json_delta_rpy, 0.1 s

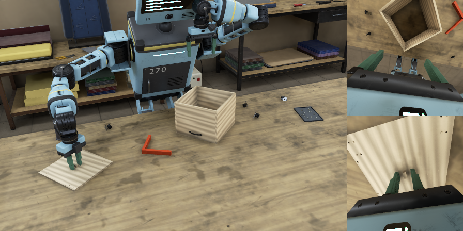R 566 -533 781, 0 0 -100, -64 77 0, 30. L 348 111 1115, 0 -1 -100, 0 -100 1, 110. Base. Camera 1817 -434 1622, -85 23 -47, 28 96 -5

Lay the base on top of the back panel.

{"right": {"rotation": {"roll": 0.0, "pitch": 0.0, "yaw": -0.2}, "grip": 0.00}}
